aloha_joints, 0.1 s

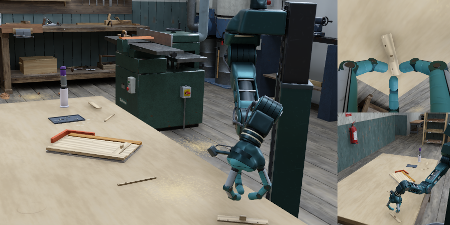R joints -98 54 66 -29 -93 -139, 56 585 66, 0 -1 -100, -68 -74 1, 25, tips 0 -21 137, 18 10 136, -18 10 136. Torso joints 492. Base. Camera 102 1718 593, 14 -96 -26, -99 -15 3
[-1.703, 0.944, 1.159, -0.511, -1.617, -2.425, 0.17, 0.000, -0.021, 0.137, 0.018, 0.010, 0.136, -0.018, 0.010, 0.136, 0.492, 0.000, 0.000, 0.000]

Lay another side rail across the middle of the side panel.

[-1.698, 0.920, 1.201, -0.439, -1.569, -2.537, 0.17, 0.000, -0.021, 0.136, 0.018, 0.011, 0.137, -0.018, 0.011, 0.137, 0.492, 0.000, 0.000, 0.000]
